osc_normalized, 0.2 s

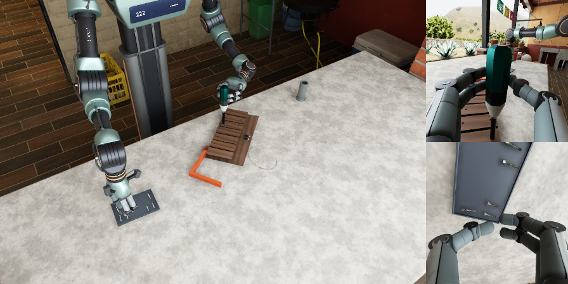R 584 -413 50, 11 -10 -99, 96 27 8, 6, tips 0 -12 129, 12 11 130, -12 11 131. L 381 131 163, 49 -87 7, -87 -49 1, 27, tips 0 23 145, 12 -21 147, -12 -21 146. Base. Camera 1252 -496 964, -59 39 -70, 55 84 0

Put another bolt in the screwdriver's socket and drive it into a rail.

[-0.002, 0.000, -0.012, 0.001, 0.000, 0.007, 0.90, 0.000, 0.000, 0.000, 0.000, 0.000, 0.000, 0.000, 0.000, 0.000, 0.001, -0.001, 0.015, 0.000, 0.000, 0.000, 0.81, 0.000, 0.000, 0.000, 0.000, 0.000, 0.000, 0.000, 0.000, 0.000, 0.000, 0.000, 0.000]
